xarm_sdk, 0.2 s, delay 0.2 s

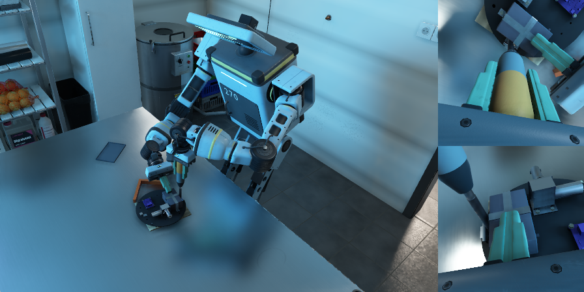R 566 98 67, 14 91 -38, 99 -15 1, 0. L 530 137 170, 4 0 -100, 25 -97 1, 34. Base. Camera 1127 1029 1113, -53 -60 -60, -77 64 5
right.set_servo_cartesian([566.0, 97.9, 67.5, 178.3, -67.6, 83.0])
right.set_gripper_position(0)
left.set_servo_cartesian([530.4, 136.8, 169.8, 179.5, -2.2, 14.7])
left.set_gripper_position(261)
base.move(0.0, 0.0, 0.0)

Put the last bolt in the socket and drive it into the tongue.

right.set_servo_cartesian([563.3, 95.2, 49.0, 179.9, -65.1, 81.7])
left.set_servo_cartesian([529.9, 137.2, 172.8, 178.8, -2.8, 14.8])
left.set_gripper_position(0)
base.move(0.0, 0.2, 0.0)
